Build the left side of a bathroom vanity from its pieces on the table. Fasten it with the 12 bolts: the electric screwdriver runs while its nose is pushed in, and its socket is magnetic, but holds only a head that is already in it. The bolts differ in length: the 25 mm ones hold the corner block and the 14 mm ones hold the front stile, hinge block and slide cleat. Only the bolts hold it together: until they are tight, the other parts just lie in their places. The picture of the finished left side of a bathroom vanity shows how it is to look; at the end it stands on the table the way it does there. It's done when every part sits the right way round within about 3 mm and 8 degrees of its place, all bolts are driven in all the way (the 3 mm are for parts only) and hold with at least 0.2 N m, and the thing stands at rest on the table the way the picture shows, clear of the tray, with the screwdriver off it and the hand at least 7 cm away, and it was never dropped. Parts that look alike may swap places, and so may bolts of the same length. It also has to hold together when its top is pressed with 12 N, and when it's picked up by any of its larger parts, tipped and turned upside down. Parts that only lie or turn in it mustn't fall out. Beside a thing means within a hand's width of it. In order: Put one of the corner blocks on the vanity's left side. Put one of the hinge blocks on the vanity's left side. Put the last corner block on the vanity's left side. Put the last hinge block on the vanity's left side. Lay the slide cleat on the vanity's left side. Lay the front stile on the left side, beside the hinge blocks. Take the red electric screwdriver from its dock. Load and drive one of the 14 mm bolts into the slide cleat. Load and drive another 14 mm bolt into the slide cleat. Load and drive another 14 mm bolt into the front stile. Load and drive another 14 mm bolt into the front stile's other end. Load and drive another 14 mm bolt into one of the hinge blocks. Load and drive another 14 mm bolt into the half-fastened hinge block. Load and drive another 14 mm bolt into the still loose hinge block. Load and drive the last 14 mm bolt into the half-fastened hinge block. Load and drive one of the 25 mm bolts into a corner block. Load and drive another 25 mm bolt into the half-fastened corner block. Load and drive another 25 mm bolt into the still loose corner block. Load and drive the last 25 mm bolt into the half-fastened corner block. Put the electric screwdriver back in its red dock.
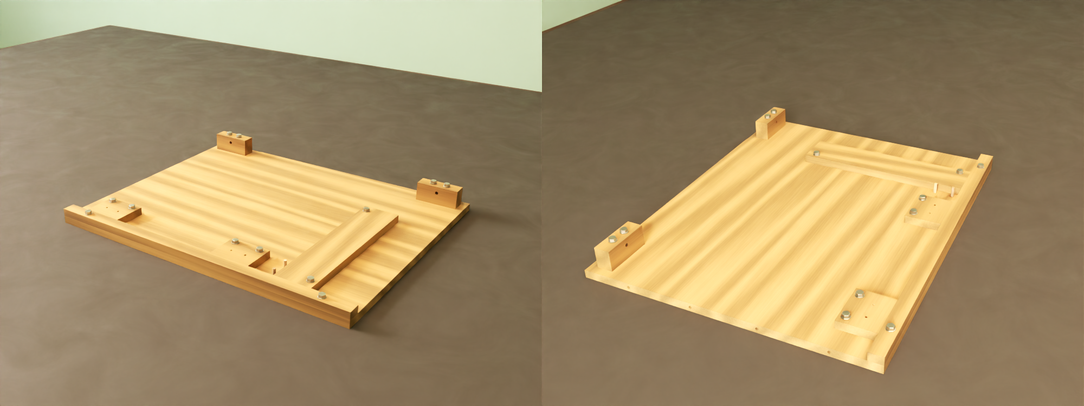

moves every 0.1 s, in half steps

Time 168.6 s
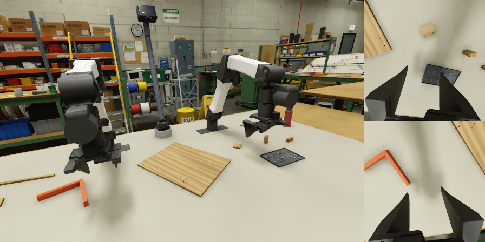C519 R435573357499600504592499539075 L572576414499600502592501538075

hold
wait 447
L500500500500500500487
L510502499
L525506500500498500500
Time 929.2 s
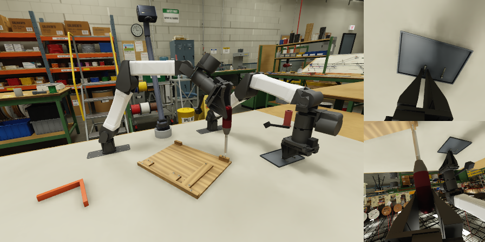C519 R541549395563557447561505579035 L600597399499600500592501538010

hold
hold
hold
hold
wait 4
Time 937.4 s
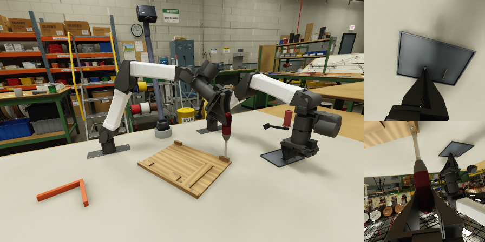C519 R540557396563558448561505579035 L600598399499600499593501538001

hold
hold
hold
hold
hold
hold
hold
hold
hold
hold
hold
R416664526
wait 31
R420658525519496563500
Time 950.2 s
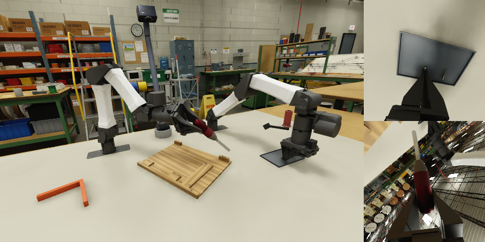C519 R518558392587500451544455578035 L600598399499600500593501537001

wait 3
R506426498 L501496497
R505412496491498473500 L497484497
R500398500487496475500 L490472495498498501500
R490380508480490477500 L475466496496494506500
R477362518472484478500 L456464496496488512500
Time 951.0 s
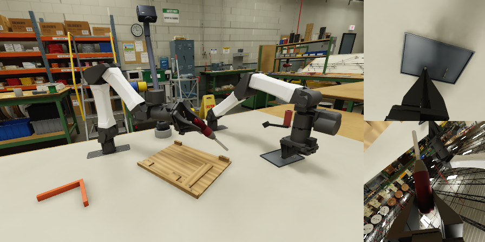C519 R516556392588501453543458580035 L597595398497600499592503539001

R458350531461476479500 L429468494497480522500
R441350543451470480500 L402474497499472530500
R429360551444468483500 L382476499501468535500
R425374554442468484500 L376472501504466539500
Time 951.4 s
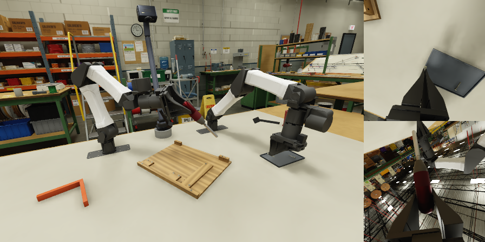C519 R506540399596493471527480594035 L581591398480598496582519553001

R425392554442470484500 L375470504507464540500
R432408550446472482500 L378468507510462541500
R448424541456478481500 L378464513514462542500
R466434530466486480500 L381460517518462542500
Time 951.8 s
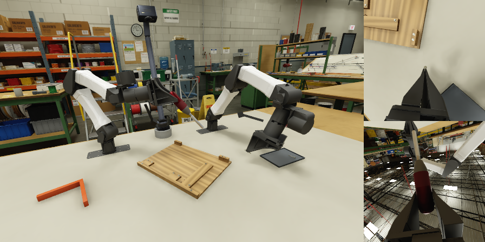C519 R494533409599489493507508599035 L557586399455589495559534573001

R484440520476492479500 L382458520523464543500
R495442510482496479500 L387454523527464544500
L392450525529464543500
L402446529533466542500
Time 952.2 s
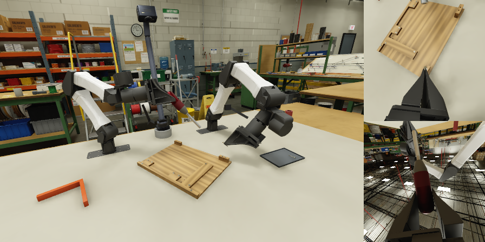C519 R493534411599489498503514599035 L538579402435576496534534588001

L411448530535470541500
L423452528532474538500
L441458524527480529500
L457464516519486519500
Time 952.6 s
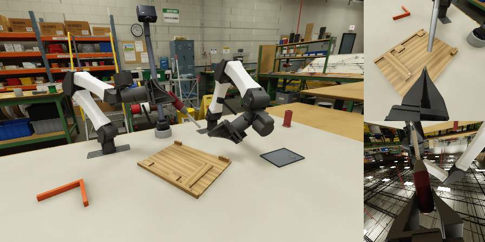C519 R493534411599489498503514599035 L521569408418557496507517598001

L473474509509492509500
L485484505
L492492503
hold
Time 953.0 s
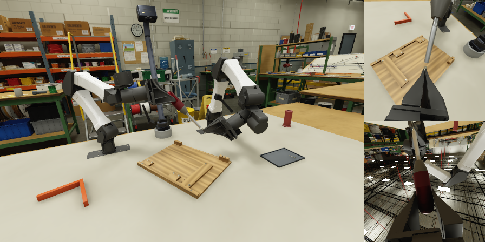C519 R493534411599489498503514599035 L518566409416553496503512599001

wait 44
L496496501
L492494501
L492492501
L494492500
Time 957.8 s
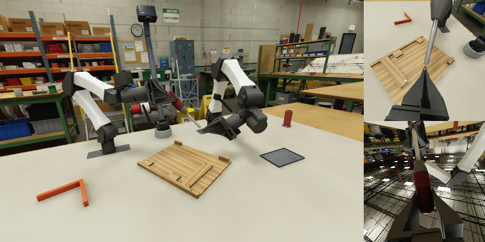C519 R493534411599489498503514599035 L517565410416554496503512599001

L494492500
L494492500
R499442503489500480500 L492488501499500503500
R499452503490500482500 L492486501499500504500
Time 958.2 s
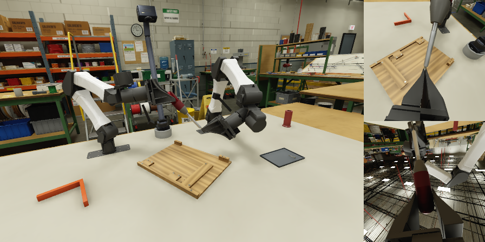C519 R493534411599489498503514599035 L516564410416553496503512599001

R501454502492500484500 L492486503500500506500
L491484503
R501450502492498482500 L489486504501500510500
R501446502489498480500 L489492504502500512500
R501446504 L488490502
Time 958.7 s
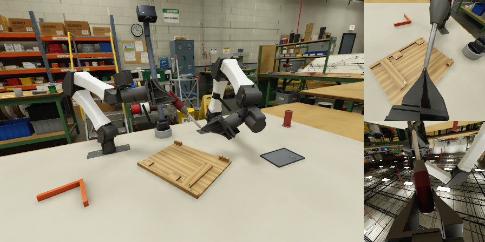C519 R493534411599489499503514599035 L516564410415552496503512599001

R501448502492500482500 L486486503501500502500
R501450502494502483500 L486482503499498498500
R501452504496502482500 L484480503497496497500
R500452506501506483500 L484478503494494502500
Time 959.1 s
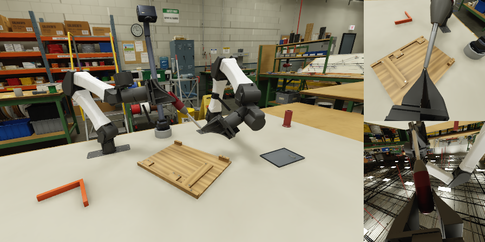C519 R493534411599489498504513599035 L516565410417555495503512599001

R500452506504508482500 L486478503490490508500
R501454508509510482500 L486480503486488509500
R501454508511512482500 L488482502482486510500
R501452510512512479500 L488480502481484513500
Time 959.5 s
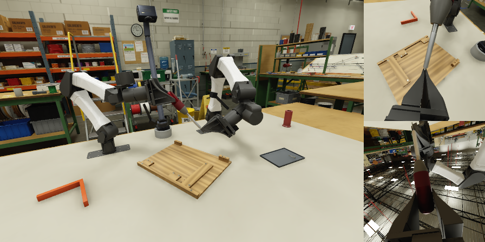C519 R493534411599489488513506599035 L515565410419556484494520598001

R501450510514512478500 L489480504481484513500
R501446510516512478500 L489478504481486513500
R502440512515510476500 L489478504480488511500
R504440513516510478500 L489480504480488511500
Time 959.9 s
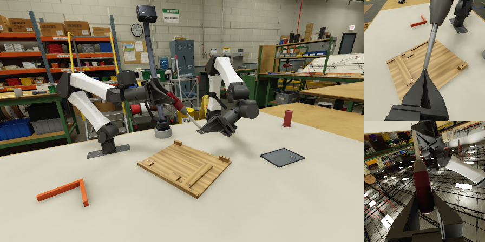C519 R493534411596490475525495597035 L515565410421553469483530594001

R505442515516510478500 L487480506480488511500
R508442516516508478500 L487480506480488509500
R508444516515508476500 L489482504480490509500
R507450515514506478500 L489480504483492506500
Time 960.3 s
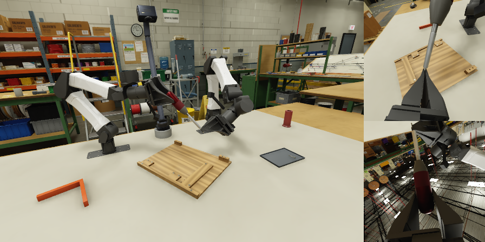C519 R493534411593492463535486593035 L515565410425548455472539588001

R508458512511504482500 L487478506487494500500
R507466508508500487500 L487472506492496494500
R504476505503500491500 L488468502493500492500
R503468503500500487500 L490476501496500493500
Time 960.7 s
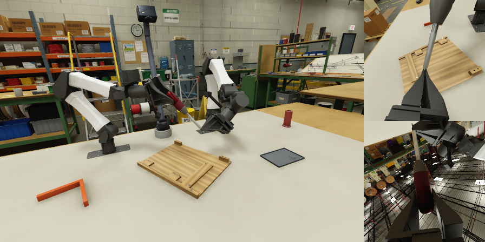C519 R493534411591494459540482590035 L515565410431551449468542585001

R502448499500500481500 L495486497499498496500
R499430498499500473500 L501496496501498496500
R498416501498500469500 L505504496503496495500
R499410503497500467500 L507508496502496493500
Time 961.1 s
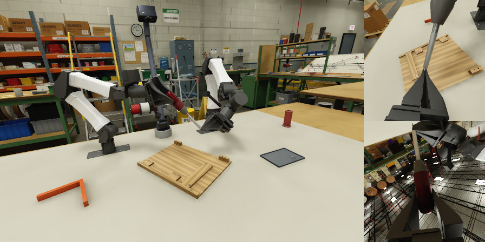C519 R492534410590493458541482590035 L516565410434555449468541585001

R498410501
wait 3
L505510496503496495500
L505510496503496495514
R497418499496500470500 L504506499501498497510
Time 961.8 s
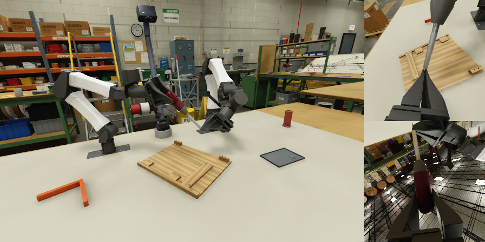C519 R492534410590493458541482590035 L516565410434555449468541585013

R497424499497500473500 L500502500500500500500
R498426501 L498500501
hold
hold
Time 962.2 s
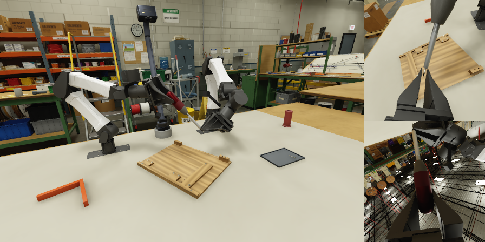C519 R492534410590494458541482590035 L516565410434555449468541585011

hold
hold
hold
hold
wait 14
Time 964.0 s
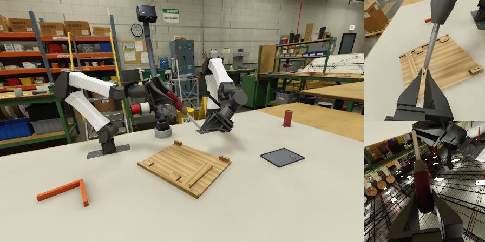C519 R492534410590494458541482590035 L516565410434555449468541585011

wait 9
R497426499 L503498503
R497424497497500473500 L510494505
R496422499 L522490503497500497500
R496420508499498477500 L538490494494502489500
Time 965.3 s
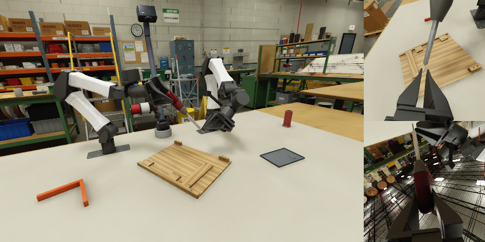C519 R492534410590494458541482590035 L518565410435556448469542585011

R503422520501494485500 L553494482493504479513
R514432535504490494500 L567502467491508467500
R525446555506486506500 L580512454490512459500
R530464570506484519500 L588520447492516452500
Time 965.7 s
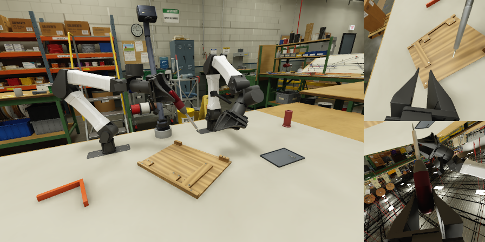C519 R494535417593510464537486592035 L531565404446566448484552584024

R527476582506482530500 L597528449496520449500
R518484585503482535500 L602534453497524448500
R508484580501482534500 L607538462501528451500
R500484570499484528500 L608542470503530453500
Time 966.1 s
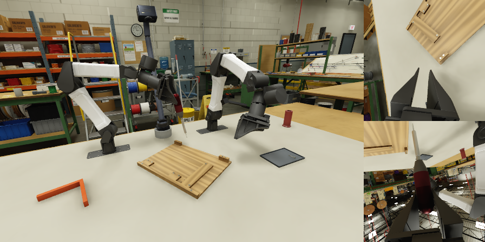C519 R494542433587544476528498596035 L551571395462581455516554583024

R499482553500488519500 L609542478506532456500
R502480537499494509500 L609542487511534456500
R508476523501498497500 L613544496512534460500
R515474512502500487500 L614544506515536463500
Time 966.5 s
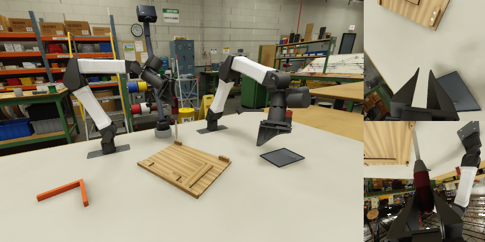C519 R490547439579557480522504597035 L571579393478591466548540578024

R518468504 L613544515518538466500
L611544522519542468500
R517464501 L609542529520544472500
L607540536523544475500
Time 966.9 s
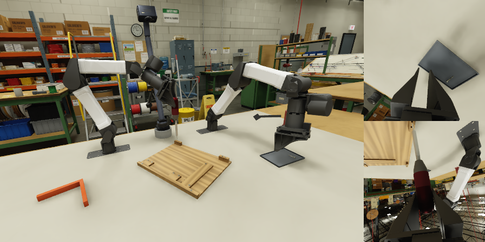C519 R491547439580557480522504597035 L589586396489597480571522567024

L601536538525542479500
L591534539524540484500
L573528535520532489500
L550520530515524495500
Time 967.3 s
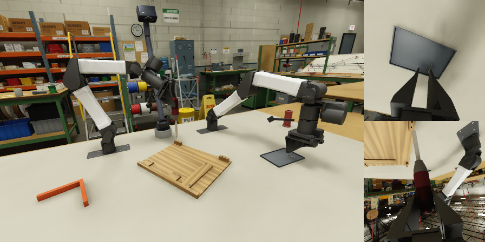C519 R491547439580557480522504597035 L607592403497600496588504548024

L532514519509514497500
hold
L506504504502502499500
hold
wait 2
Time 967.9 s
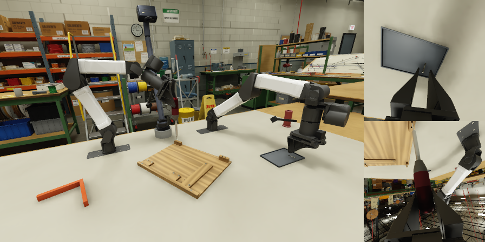C519 R491547439580557480522504597035 L610593405499600500590501543024

hold
hold
hold
hold
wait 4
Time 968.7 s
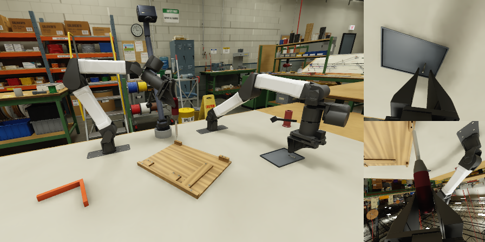C519 R490547439580557480522504597035 L610593405499600500590501543024

hold
hold
hold
hold
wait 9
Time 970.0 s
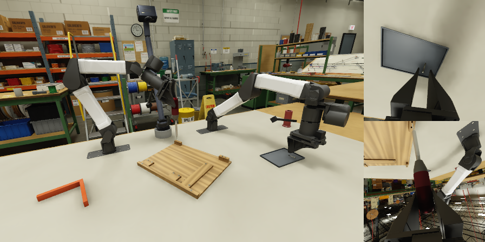C519 R490547439580557480522504597035 L610593405499600500590501543024

hold
hold
hold
hold
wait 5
